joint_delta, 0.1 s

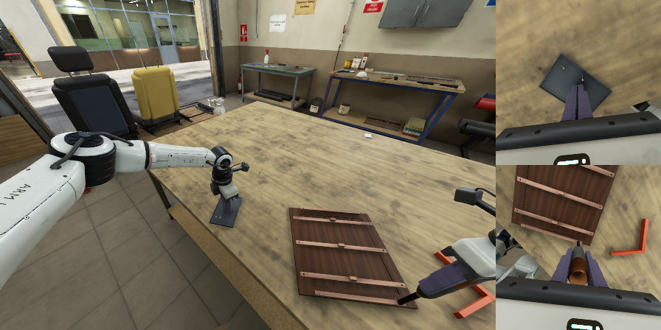R joints 96 83 -97 126 -90 88 29, 345 -354 921, 1 0 -100, 25 -97 0, 30. L joints 87 26 -113 70 -84 65 -2, 546 184 775, 0 0 -100, -72 -70 0, 2. Torso joints 358. Base. Camera 153 18 1339, 77 15 -62, 20 -98 0

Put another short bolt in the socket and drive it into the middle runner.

R493499494496497494497470 L499498500497501501498498 B500500500
